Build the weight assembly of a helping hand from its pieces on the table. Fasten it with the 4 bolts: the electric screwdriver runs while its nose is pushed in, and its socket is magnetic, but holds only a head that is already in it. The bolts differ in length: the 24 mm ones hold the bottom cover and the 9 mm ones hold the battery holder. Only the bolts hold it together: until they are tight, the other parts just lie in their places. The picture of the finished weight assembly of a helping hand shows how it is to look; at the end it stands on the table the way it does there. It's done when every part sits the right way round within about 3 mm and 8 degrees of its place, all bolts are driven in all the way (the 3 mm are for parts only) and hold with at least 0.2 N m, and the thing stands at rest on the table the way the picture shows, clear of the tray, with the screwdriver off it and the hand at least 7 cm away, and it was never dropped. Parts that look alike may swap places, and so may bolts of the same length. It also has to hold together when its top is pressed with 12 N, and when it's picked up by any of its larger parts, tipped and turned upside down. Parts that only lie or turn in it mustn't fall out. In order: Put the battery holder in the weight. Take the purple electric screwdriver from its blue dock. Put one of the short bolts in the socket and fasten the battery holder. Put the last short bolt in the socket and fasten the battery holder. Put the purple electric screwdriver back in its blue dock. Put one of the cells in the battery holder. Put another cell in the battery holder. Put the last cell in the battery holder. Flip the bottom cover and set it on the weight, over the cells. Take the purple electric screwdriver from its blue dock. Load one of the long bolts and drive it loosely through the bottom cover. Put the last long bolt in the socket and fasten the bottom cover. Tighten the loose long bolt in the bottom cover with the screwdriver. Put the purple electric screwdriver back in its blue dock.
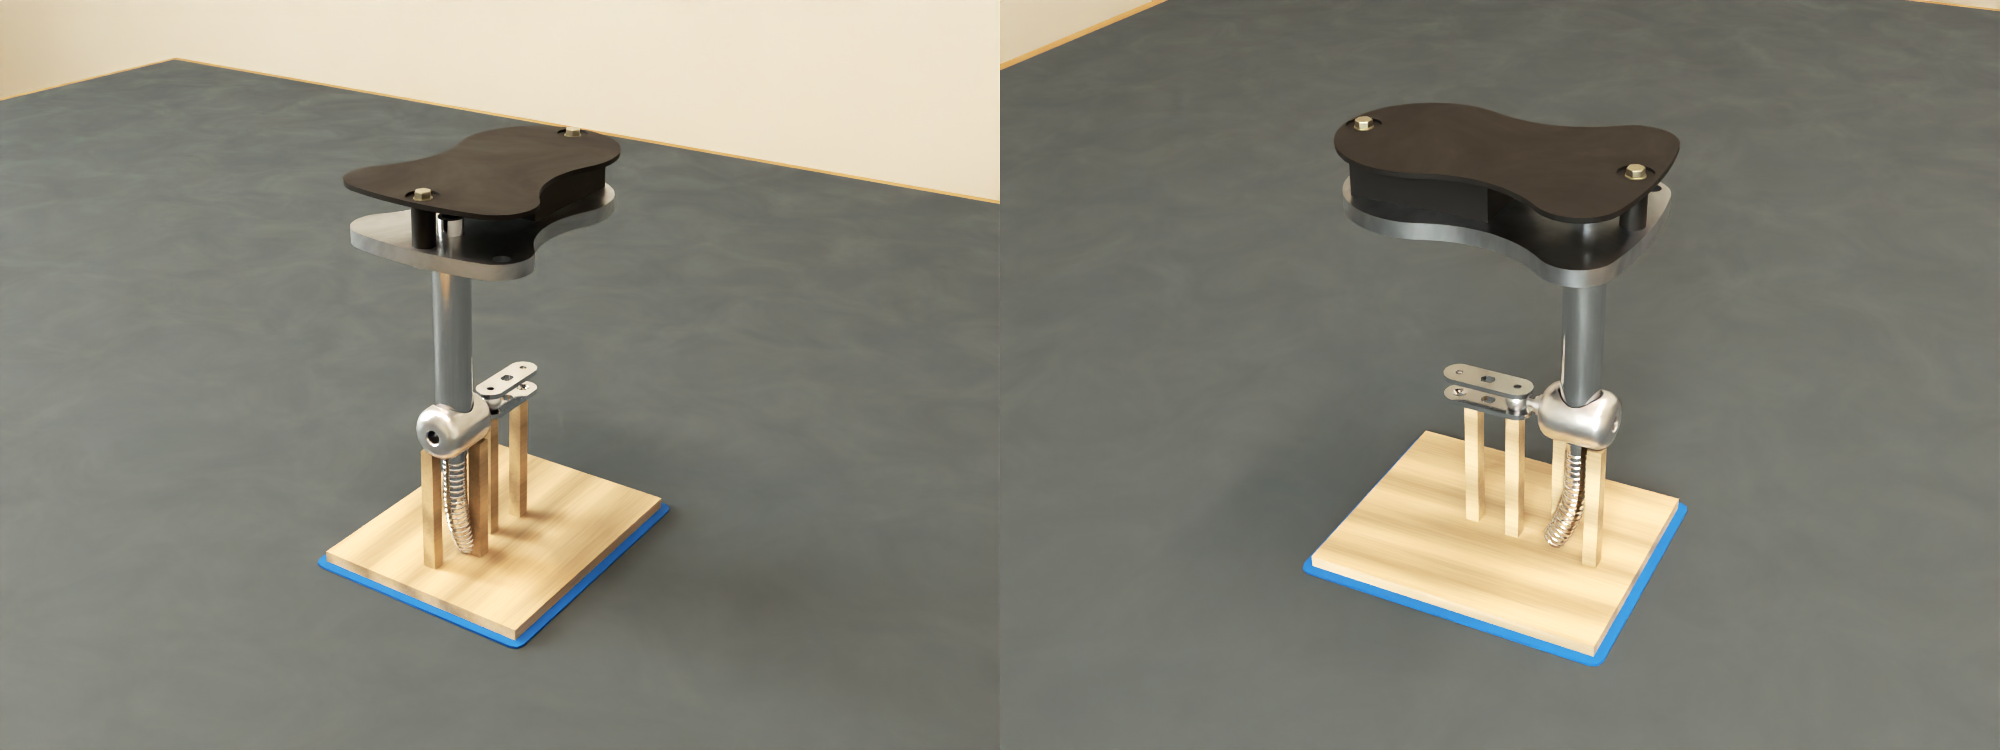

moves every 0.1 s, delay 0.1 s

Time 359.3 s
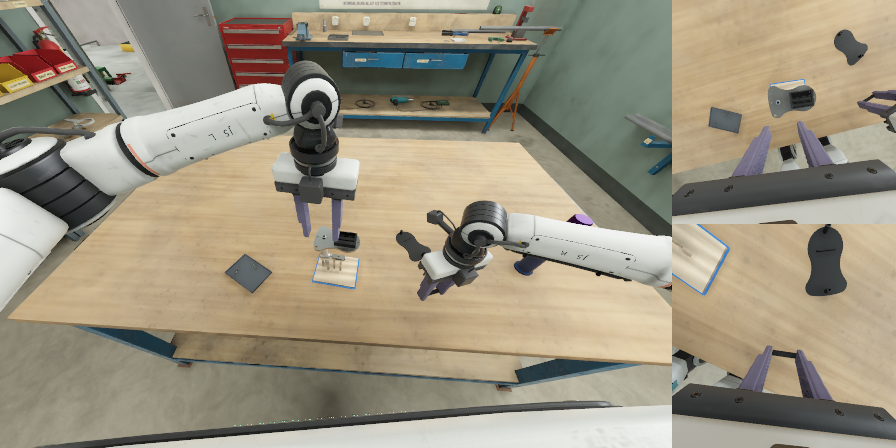C549 R562635309499600500597500526044e624555270 L493593321501600501598499481049e423538296 E496549

R471465513500509500500e479500526 L460482483e460479484
R470461514500509500500 L463481484e464478482
R470463512499508500500 L468485485
R469462514500508500500 L475487490
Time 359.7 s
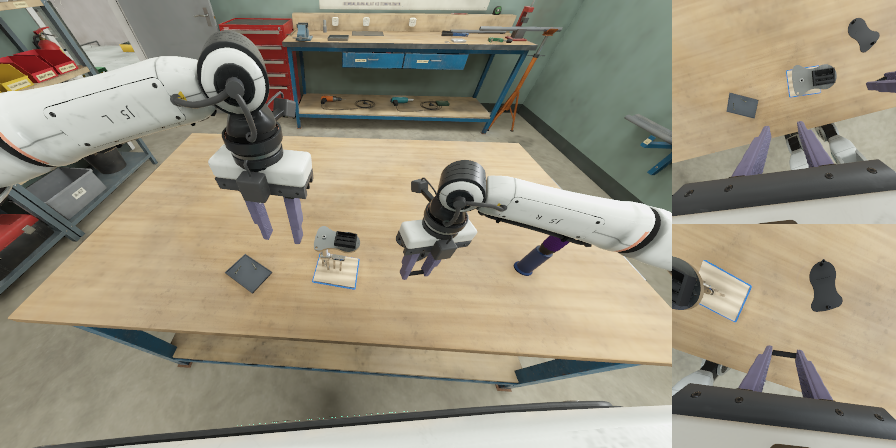C549 R549618315499600500599501513044e615553282 L476584314501600501598499481049e406530289 E496549

R468465514500509500500 L483492493
R466467515500509500500 L490495496
R464472517500509500500 L495498498
R462480518500509500500e464480521
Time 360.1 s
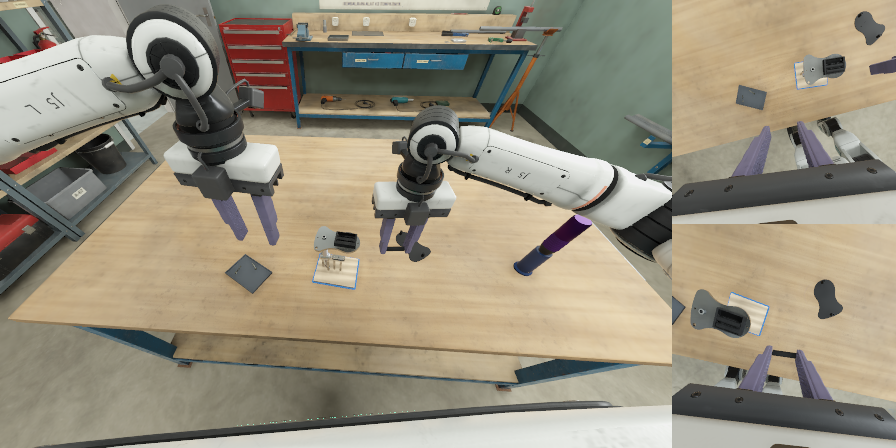C549 R534603322499600500600501500044e602549293 L467580310501600500598499481049e399528285 E496549

R461491518500508500500
R463499517501508500500
R469507514501507500500
R475511512501505501500
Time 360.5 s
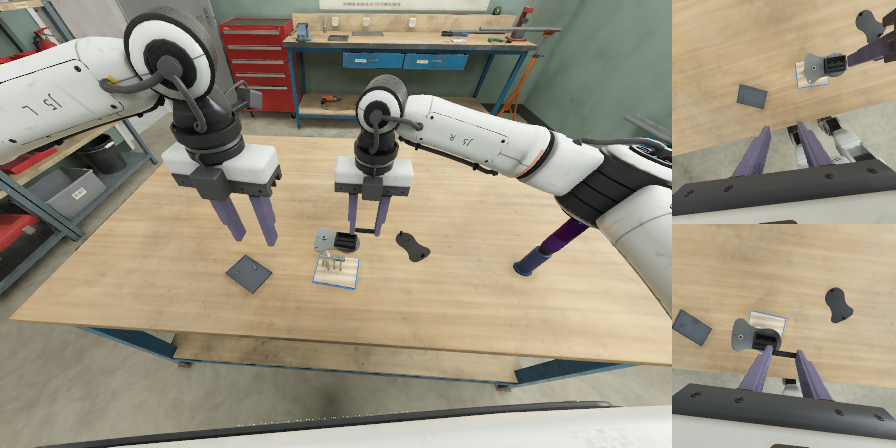C549 R518598330500600499599500486044e585543302 L467580310501600500598499481049e399528285 E496549

R483511508501504501500
R491508504
R496504502
R499501500
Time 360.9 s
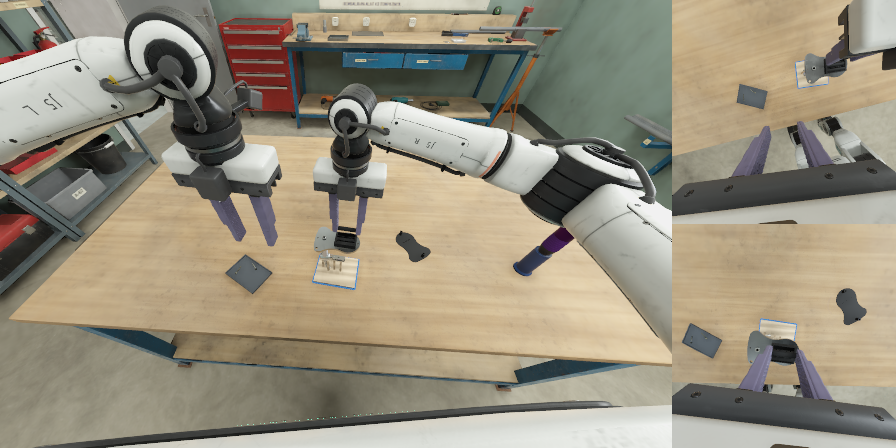C549 R510602333500600500598500480044e577545303 L467580310501600500598499481049e399528285 E496549

hold
hold
hold
hold
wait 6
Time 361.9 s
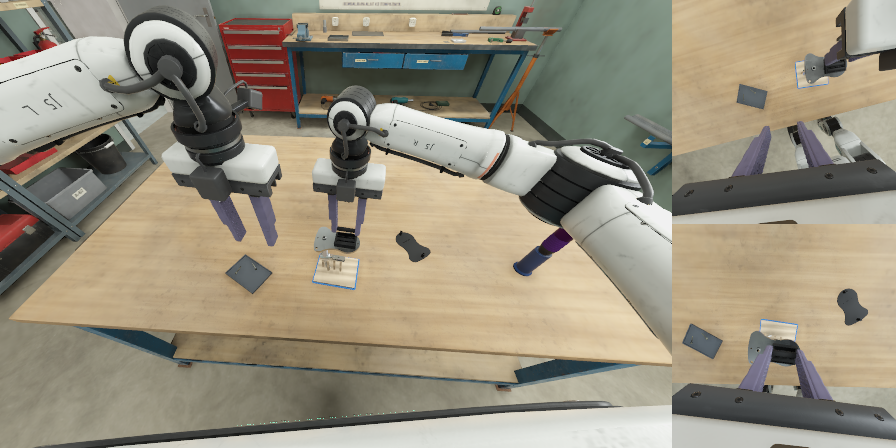C549 R509602333500600500598501480044e577545303 L467580310501600500598499481049e398528285 E496549

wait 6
R500501500
R500504500
R500508500
R500510501
R501509501
